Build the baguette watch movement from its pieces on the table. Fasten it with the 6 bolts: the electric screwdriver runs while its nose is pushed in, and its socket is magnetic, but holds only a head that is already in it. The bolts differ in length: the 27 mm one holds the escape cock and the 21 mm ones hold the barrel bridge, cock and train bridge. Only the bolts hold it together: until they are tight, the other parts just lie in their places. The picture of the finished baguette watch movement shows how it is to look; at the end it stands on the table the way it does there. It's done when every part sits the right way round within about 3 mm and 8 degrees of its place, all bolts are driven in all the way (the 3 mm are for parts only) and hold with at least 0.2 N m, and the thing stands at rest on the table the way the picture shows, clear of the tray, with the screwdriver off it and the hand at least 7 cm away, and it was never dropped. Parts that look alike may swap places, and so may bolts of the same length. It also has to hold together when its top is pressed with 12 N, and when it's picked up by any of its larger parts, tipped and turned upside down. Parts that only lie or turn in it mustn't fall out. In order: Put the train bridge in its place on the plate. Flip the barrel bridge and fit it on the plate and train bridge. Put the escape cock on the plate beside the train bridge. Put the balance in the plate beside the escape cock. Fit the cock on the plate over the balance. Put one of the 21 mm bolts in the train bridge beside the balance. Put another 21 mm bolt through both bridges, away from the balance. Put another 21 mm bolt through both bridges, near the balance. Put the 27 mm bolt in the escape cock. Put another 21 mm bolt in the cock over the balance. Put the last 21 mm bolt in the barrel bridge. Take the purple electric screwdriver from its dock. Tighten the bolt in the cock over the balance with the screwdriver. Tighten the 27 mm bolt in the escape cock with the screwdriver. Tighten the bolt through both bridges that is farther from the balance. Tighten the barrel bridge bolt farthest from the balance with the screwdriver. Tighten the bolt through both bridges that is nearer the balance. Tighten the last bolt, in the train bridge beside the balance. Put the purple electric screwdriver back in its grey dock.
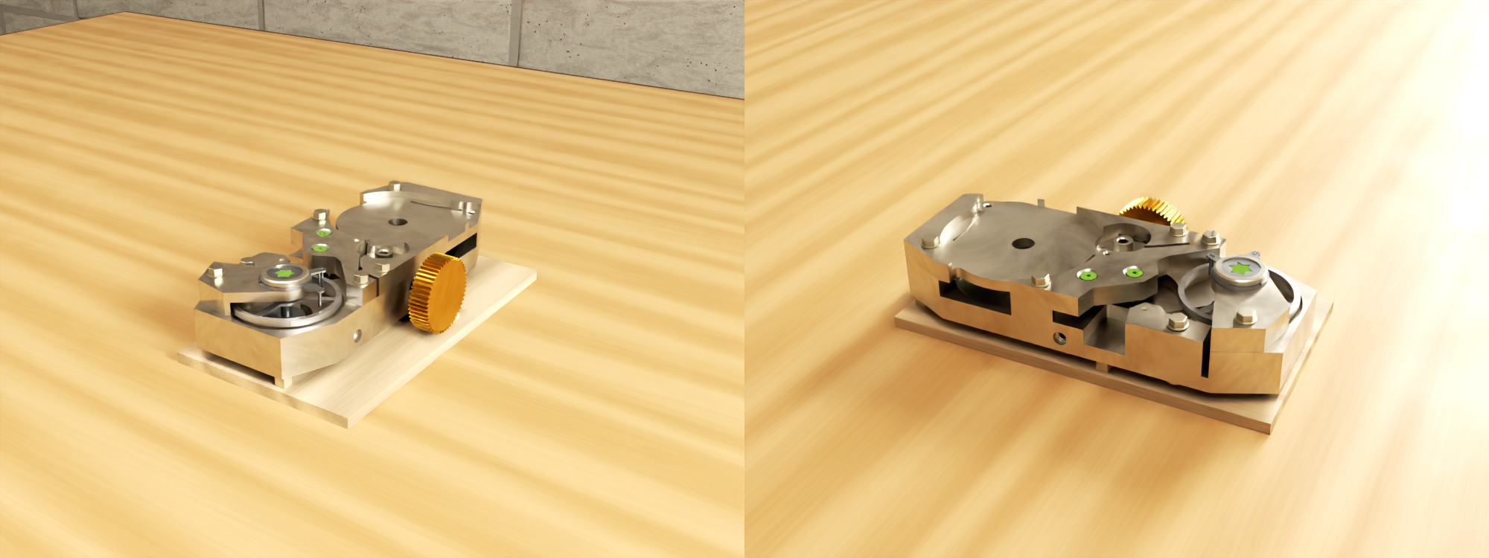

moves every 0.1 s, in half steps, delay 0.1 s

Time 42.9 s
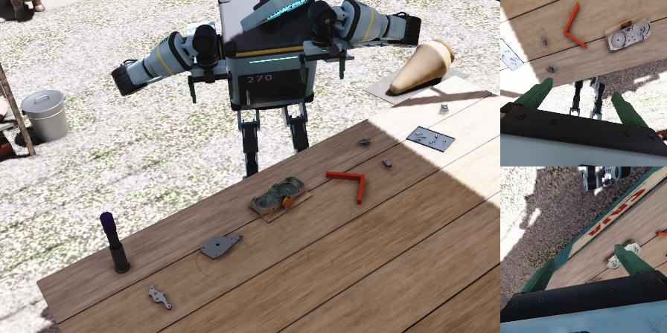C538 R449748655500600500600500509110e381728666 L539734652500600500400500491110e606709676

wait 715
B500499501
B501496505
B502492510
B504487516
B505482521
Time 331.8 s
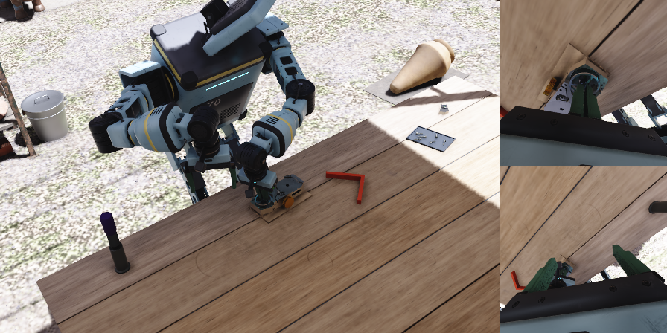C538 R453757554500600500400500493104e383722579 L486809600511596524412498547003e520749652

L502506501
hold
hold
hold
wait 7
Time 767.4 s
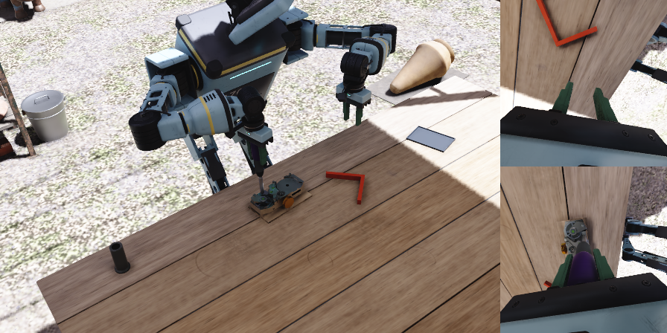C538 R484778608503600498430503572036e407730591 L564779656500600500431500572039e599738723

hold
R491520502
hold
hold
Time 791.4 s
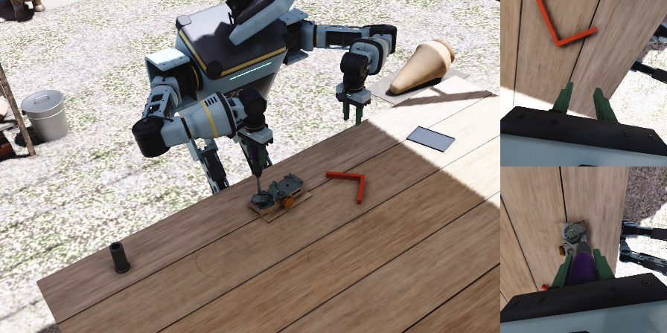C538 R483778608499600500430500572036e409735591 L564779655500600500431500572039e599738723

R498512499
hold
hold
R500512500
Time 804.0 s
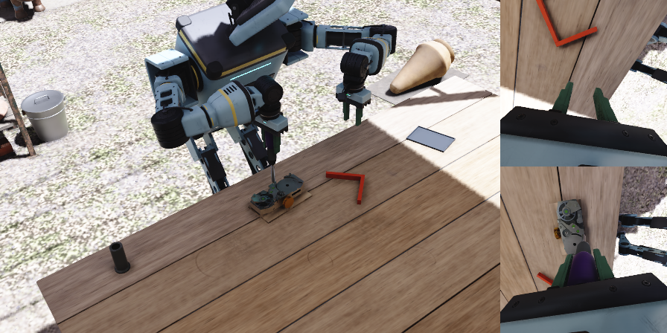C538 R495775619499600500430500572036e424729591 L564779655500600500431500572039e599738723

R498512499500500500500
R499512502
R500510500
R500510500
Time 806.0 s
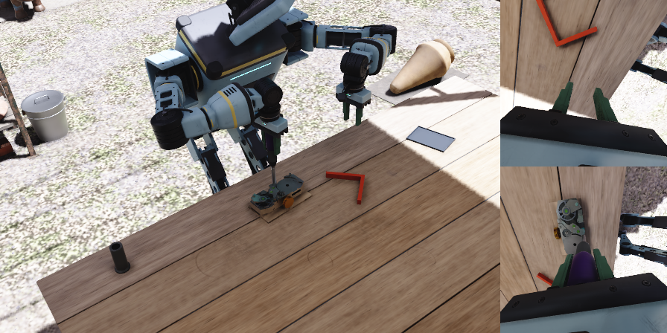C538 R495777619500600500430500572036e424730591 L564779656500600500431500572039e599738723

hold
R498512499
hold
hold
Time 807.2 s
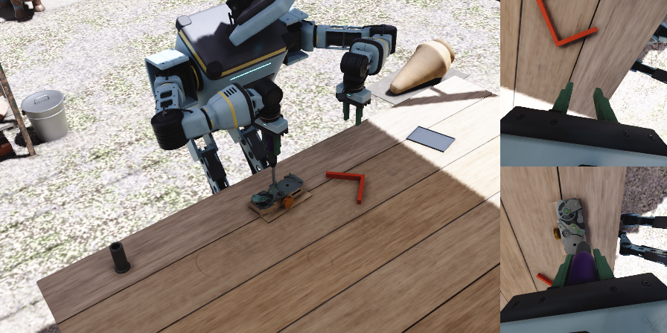C538 R495777619500600500430500572036e424730591 L564779656500600500431500572039e599738723

hold
hold
hold
R498512499
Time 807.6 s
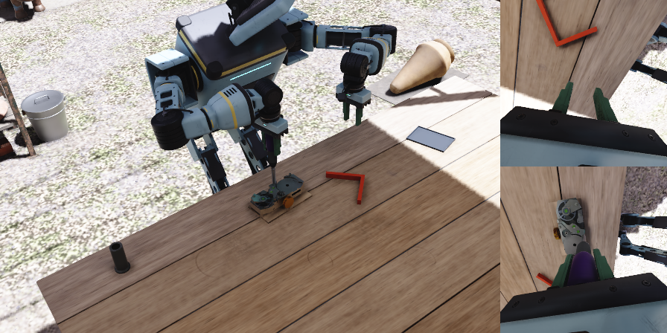C538 R495777619500600500430500572036e424730591 L564779656500600500431500572039e599738723

hold
hold
hold
hold
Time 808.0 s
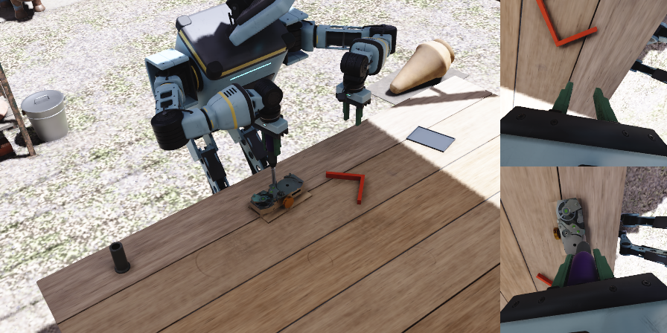C538 R495778619500600500430500572036e424731591 L564779656500600500431500572039e599738723

hold
R498512499
hold
hold
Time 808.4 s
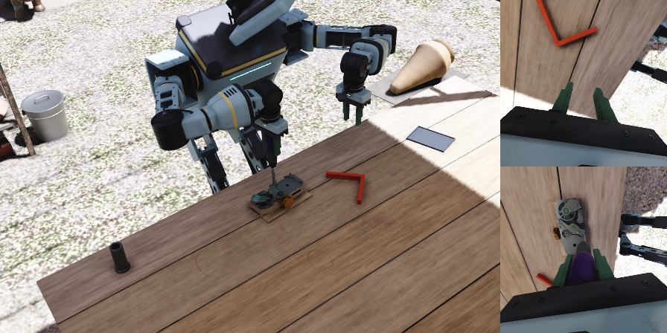C538 R495778619500600500430500572036e423731591 L564779656500600500431500572039e599738723

hold
hold
hold
hold
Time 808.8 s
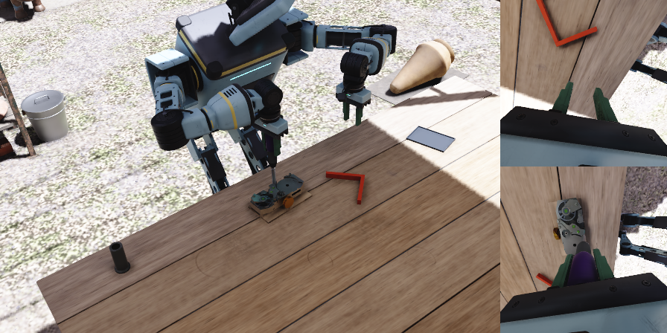C538 R495778619500600500430500572036e423731591 L564779656500600500431500572039e599738723

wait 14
R498508499
R498502499
R498494499
R498486499
R504478501
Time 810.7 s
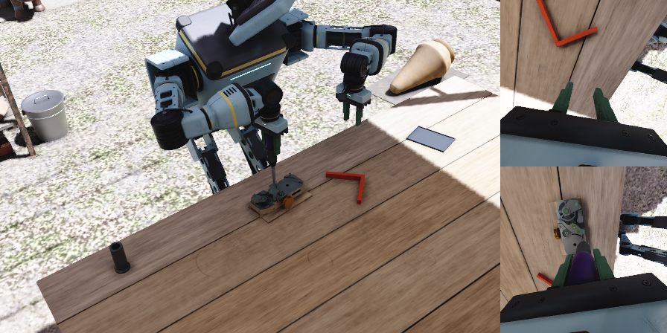C538 R495777619500600500430500572036e423730591 L564779655500600501431499572039e599738723

R509462505
R526468517
R550486530
R557496534e562486515
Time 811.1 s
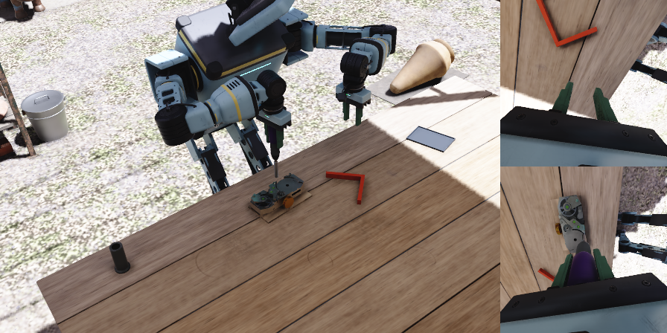C538 R501771622499600500430499572036e431727593 L564779655500600500431500572039e599738723

R550498530
R534500520
R516506510
R505504503
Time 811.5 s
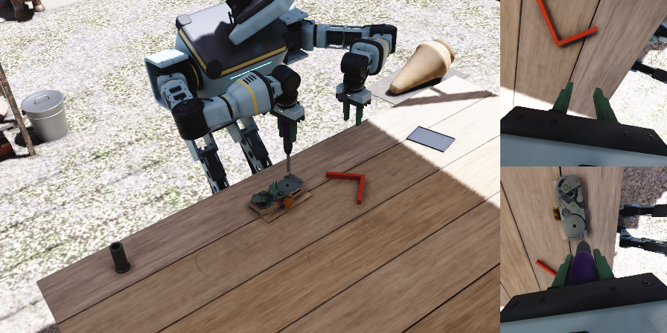C538 R509772627499600500430499572036e440726595 L564779655500600501431499572039e599738723

R502502501
R502502501
hold
hold
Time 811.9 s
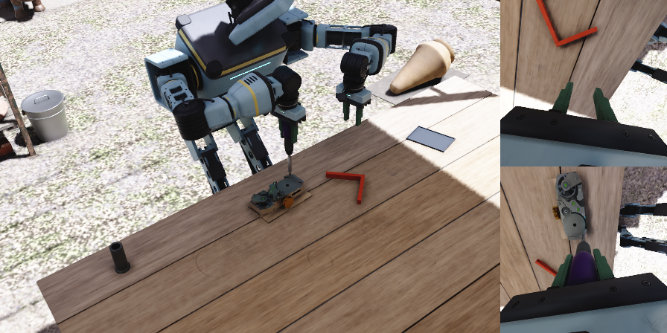C538 R509772627499600500430500572036e440726595 L564779655500600500431499572039e599738723

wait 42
R498500501
R498502501
R498504499
R500504500
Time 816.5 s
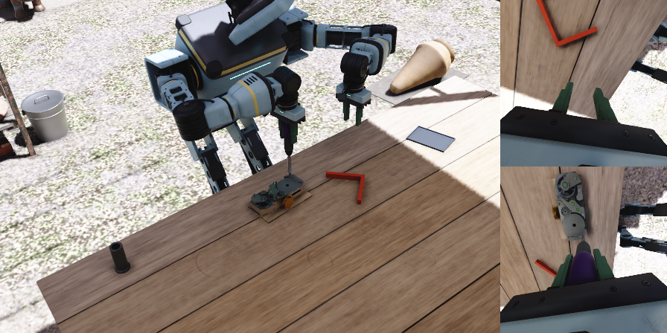C538 R509773627499600500430500572036e440726595 L564779655500600500431499572039e599738723

R500504500
R500504500
R498502499
R498502499
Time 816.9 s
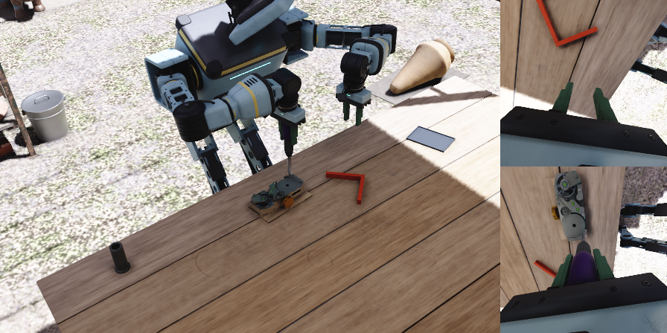C538 R509774627499600500430500572036e439727595 L564779655500600500431499572039e599738723

R500502500
R500504500
R500506500
R500508500
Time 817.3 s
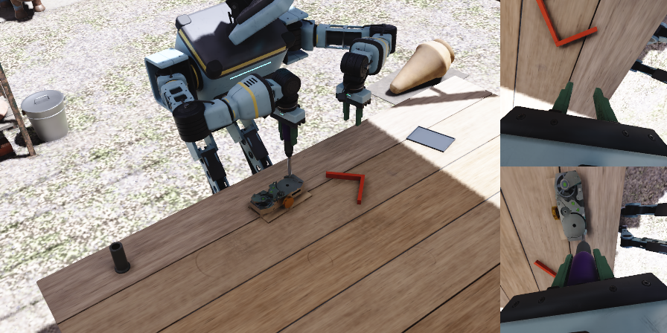C538 R509775627499600500430500572036e439727595 L564779655500600500431500572039e599738723

R500510500
R499510502
R500510500
R499512498
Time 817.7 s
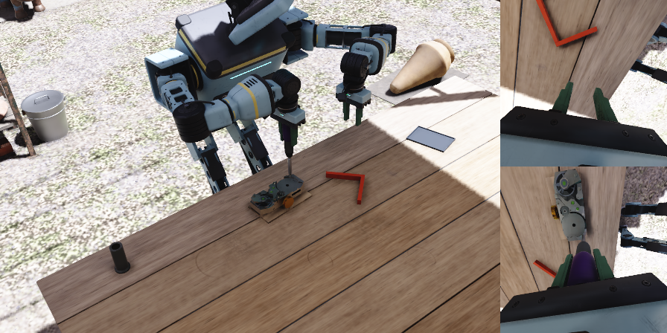C538 R509775628500600500430500572036e439728595 L564779656500600500431500572039e599738723

R499514498
hold
R500510500
hold
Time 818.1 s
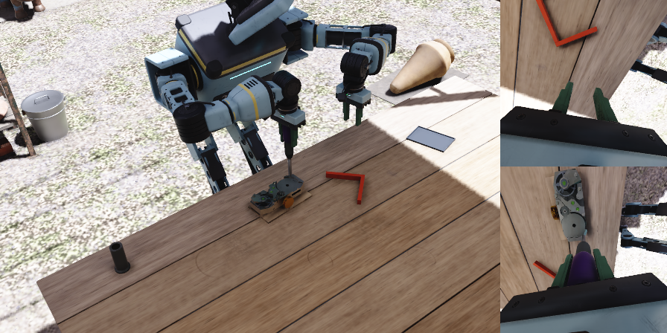C538 R509776627500600500430500572036e440728595 L564779655500600500431500572039e599738723

R498510499
hold
R500510500
R500510500
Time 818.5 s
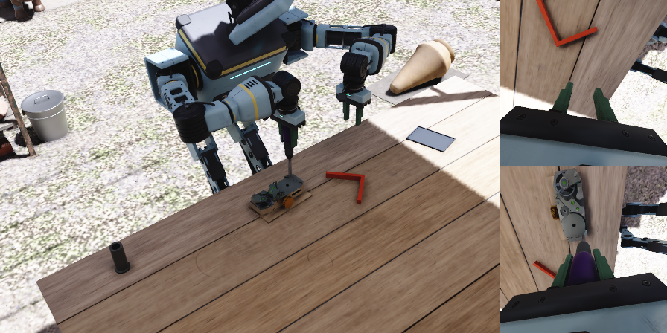C538 R509776627500600500430500572036e439728595 L564779655500600500431500572039e599738723

hold
hold
hold
hold
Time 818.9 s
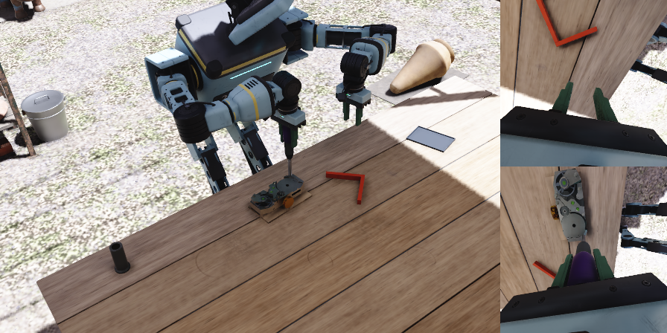C538 R509777627499600500430500572036e440728595 L564779655500600500431500572039e599738723

R498510499
hold
hold
hold
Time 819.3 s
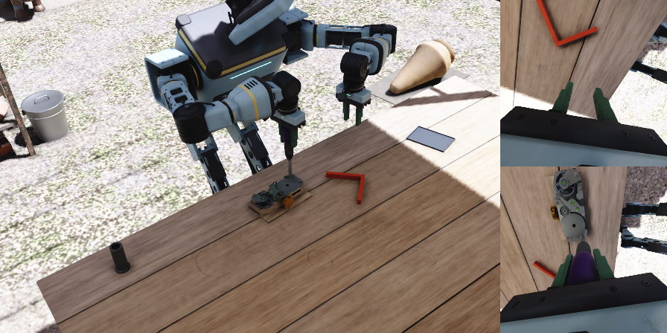C538 R509777627500600500430500572036e439729595 L564779655500600500431500572039e599738723

R498510499
hold
hold
hold
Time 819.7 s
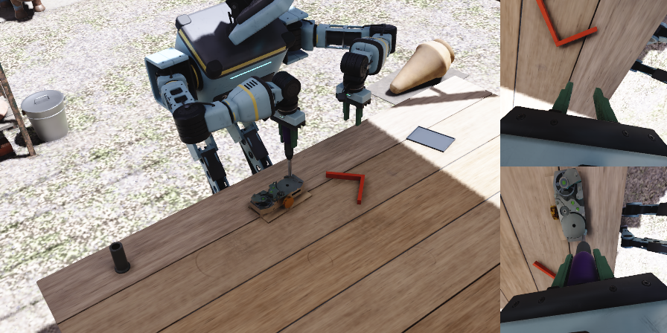C538 R509777627500600500430500572036e439729595 L564779655500600500431500572039e599738723

R499510498
hold
R498510499
hold
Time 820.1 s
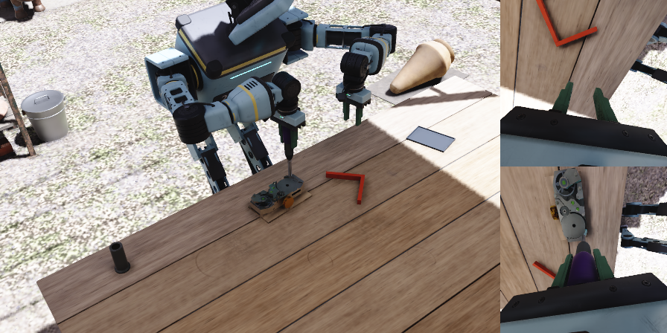C538 R509777627500600500430500572036e439729595 L564779655500600500431500572039e599738723

R500510500
R500510500
hold
R498512499
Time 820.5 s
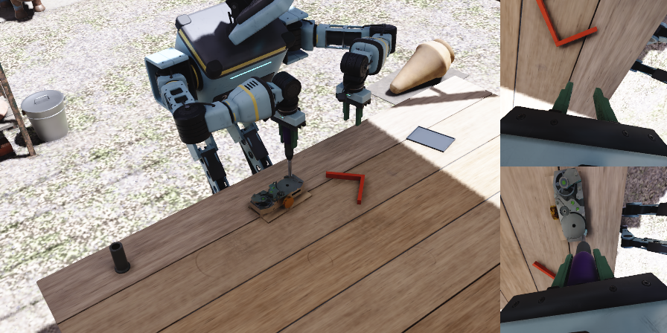C538 R509777627500600500430500572036e439729595 L564779655500600500431500572039e599738723

hold
hold
hold
hold
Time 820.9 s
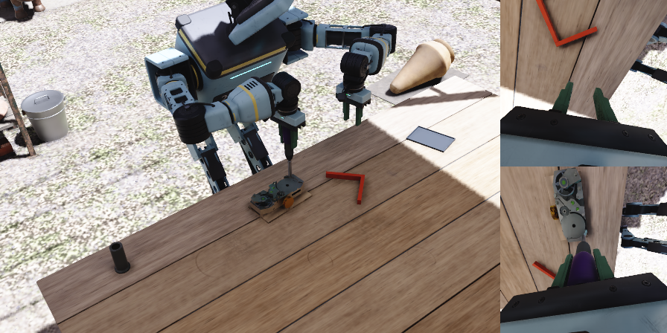C538 R509778627500600500430500572036e439729595 L564779655500600500431500572039e599738723

hold
hold
hold
hold
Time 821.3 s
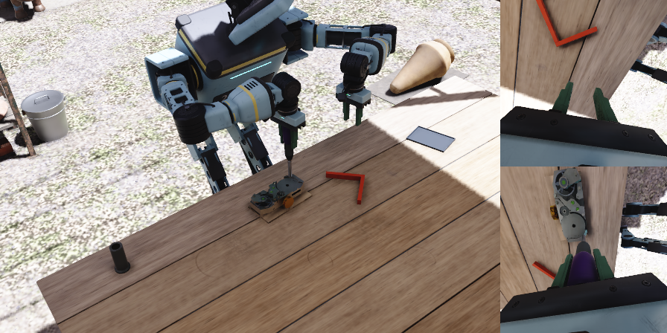C538 R509778627500600500430500572036e439729595 L564779655500600500431500572039e599738723

R498510499
hold
R498510499
hold
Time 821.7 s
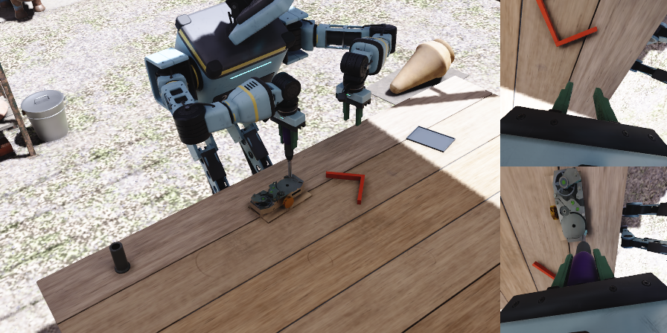C538 R509778627500600500430500571036e439729595 L564779655500600500431500572039e599738723

hold
R498512499
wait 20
R500510500
R500504500
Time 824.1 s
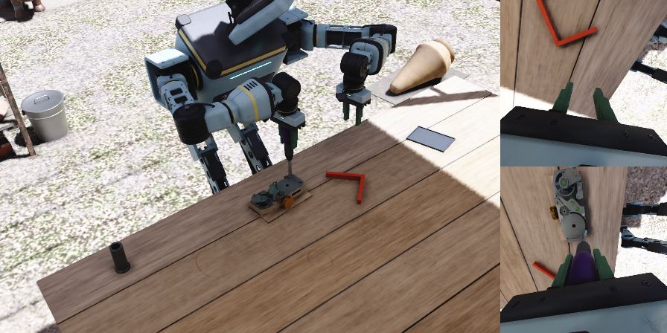C538 R509778627500600500430500572036e439729595 L564779656500600500431500572039e599738723

R499496502
R498488501
R497478497
R493464486
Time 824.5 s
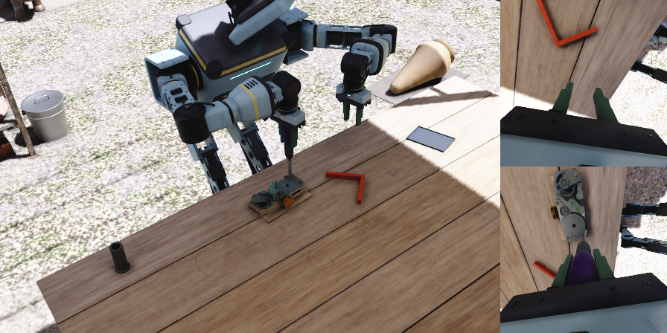C538 R509775627500600500430500572036e439728595 L564779655500600501431499572039e599738723

R487466470
R480482445
R471496424
R467500414
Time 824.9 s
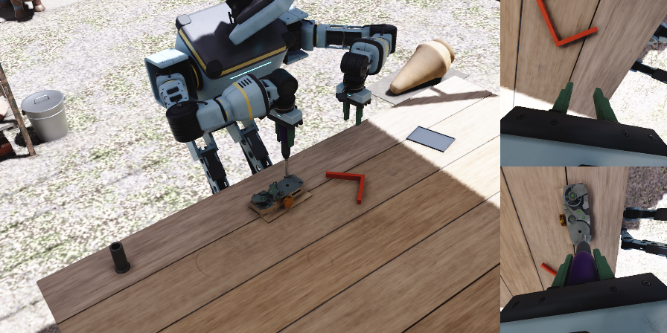C538 R504771616499600500430499572036e432727593 L564779655500600500431500572039e599738723

R469500423
R474500437
R479500455
R488502474
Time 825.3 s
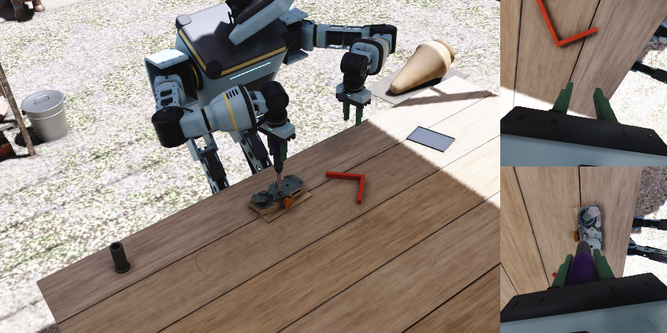C538 R498771601499600500430499572036e423728591 L564779655500600500431500572039e599738723

R495504488
R499504498
R500502500
hold
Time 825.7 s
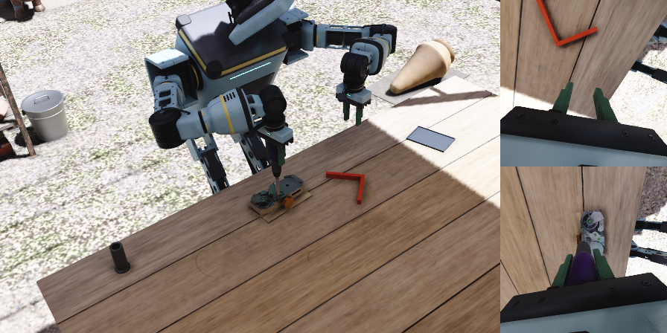C538 R498773600499600500430500572036e422729591 L564779655500600500431499572039e599738723

hold
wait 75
R502502501
R502504499
R501504498
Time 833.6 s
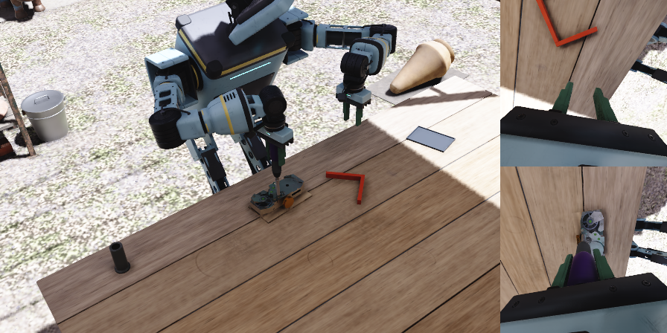C538 R498773600499600500430500572036e423729591 L564779655500600500431499572039e599738723

R501502498
R500502500
R500502500
R500502500
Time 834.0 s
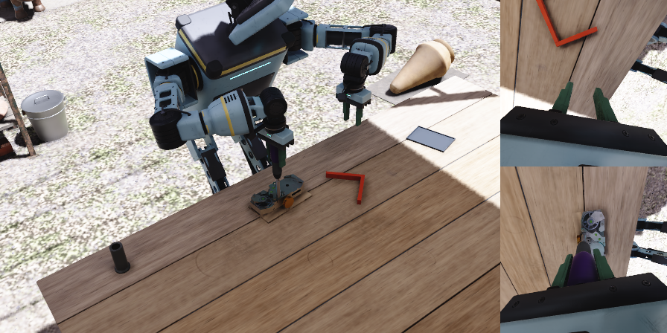C538 R498774600499600500430500572036e423730591 L564779655500600500431499572039e599738723

R500502500
R500502500
R500504500
R500508500
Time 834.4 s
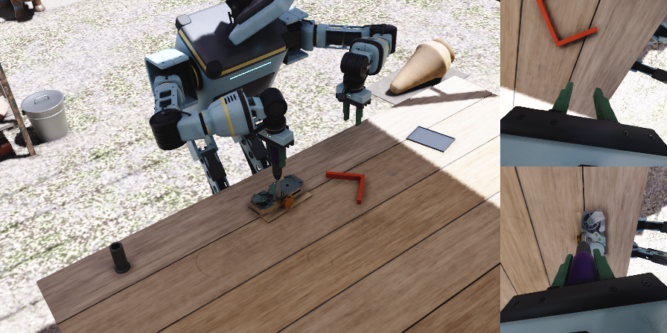C538 R498774600499600500430500572036e423730591 L564779655500600500431500572039e599738723

R500510500
R500510500
R500510500
R498508499
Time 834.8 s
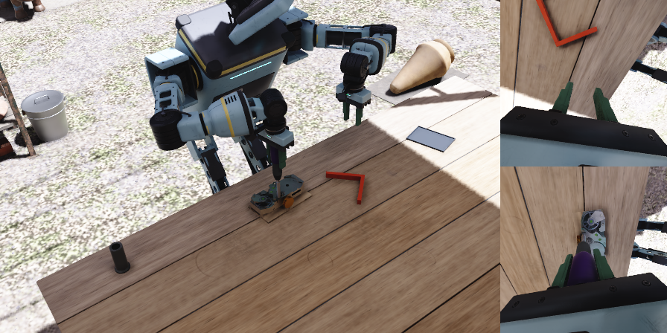C538 R498776600499600500430500572036e423731591 L564779655500600500431499572039e599738723

R498510499
R500510500
R500512500
hold
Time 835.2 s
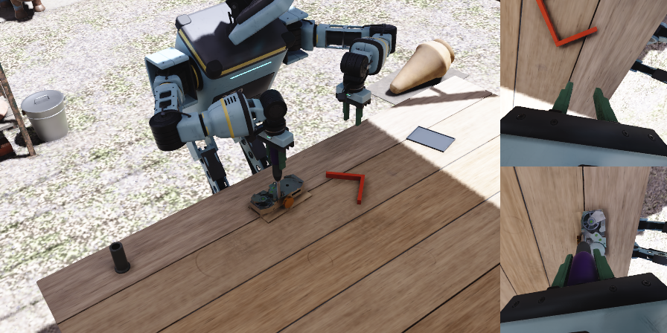C538 R498776600499600500430500572036e423731591 L564779655500600500431500572039e599738723

R500510500
hold
hold
hold
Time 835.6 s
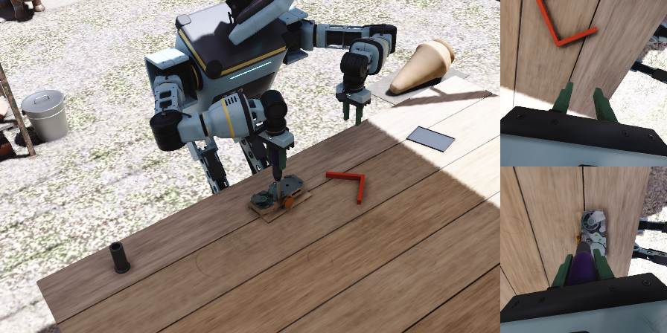C538 R498776600499600500430500572036e423731591 L564779656500600500431500572039e599738723

hold
R500510500
hold
R500510500
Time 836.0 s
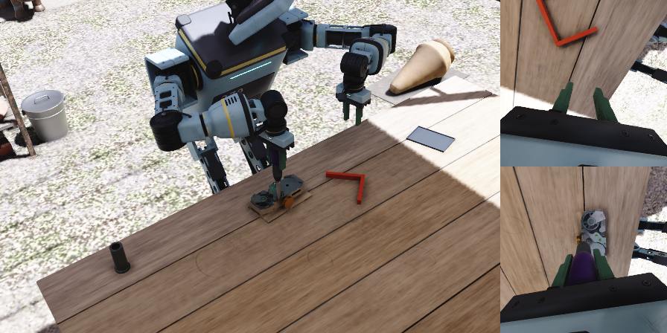C538 R498777600499600500430500572036e423731591 L564779656500600500431500572039e599738723

hold
R500512500
hold
hold
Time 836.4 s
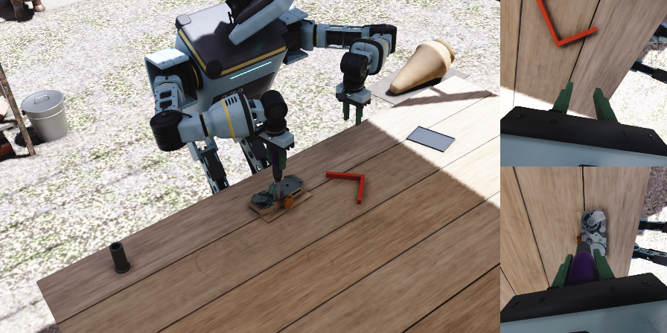C538 R498777600499600500430500572036e423731591 L564779656500600500431500572039e599738723

hold
R501510498
hold
R500510500
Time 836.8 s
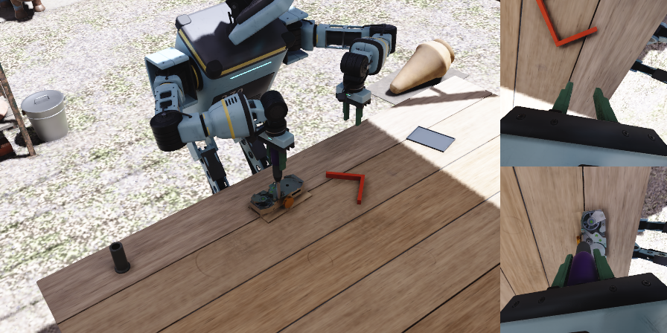C538 R498777600499600500430499572036e423731591 L564779656500600500431500572039e599738723

hold
R500510500
hold
R500510500
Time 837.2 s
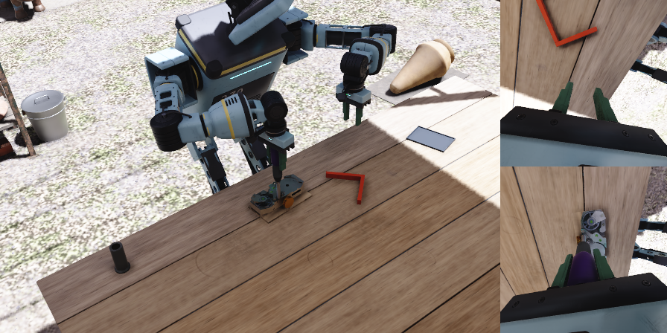C538 R498777600499600500430500572036e423731591 L564779656500600500431500572039e599738723

hold
hold
R500510500
hold
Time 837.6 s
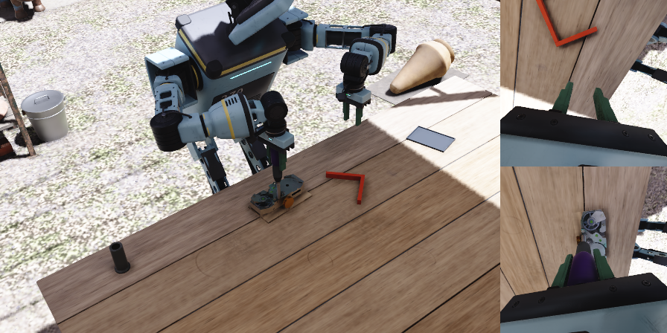C538 R498777600499600500430500572036e423732591 L564779656500600500431500572039e599738723

R500510500
hold
hold
R499510498
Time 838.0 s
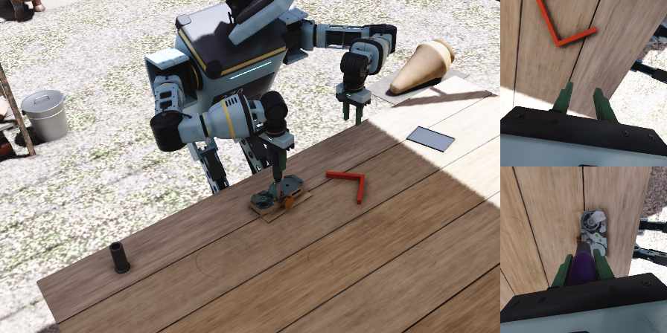C538 R498777600499600500430500572036e423732591 L564779656500600500431500572039e599738723

hold
hold
R500510500
R500512500
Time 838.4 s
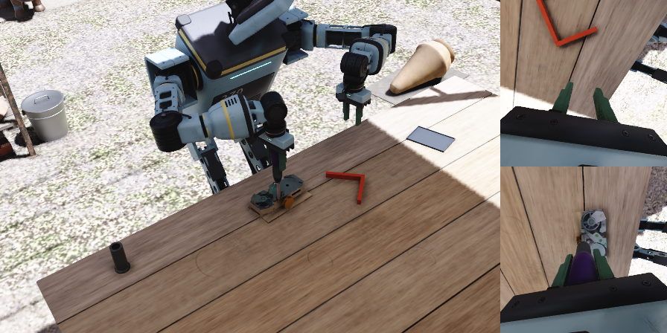C538 R498778599499600500430500572036e422732591 L564779656500600500431500572039e599738723

hold
hold
hold
hold
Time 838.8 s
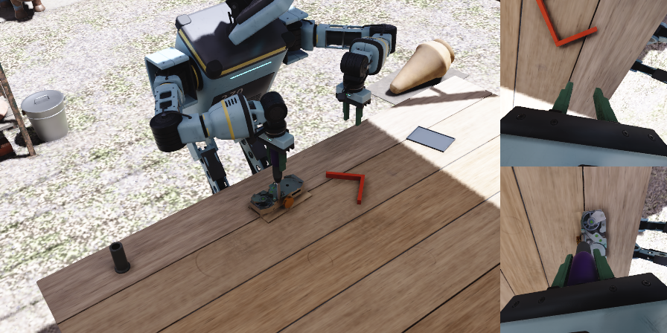C538 R498778600499600500430500571036e422732591 L564779656500600500431500572039e599738723

hold
R500512500
hold
hold
hold
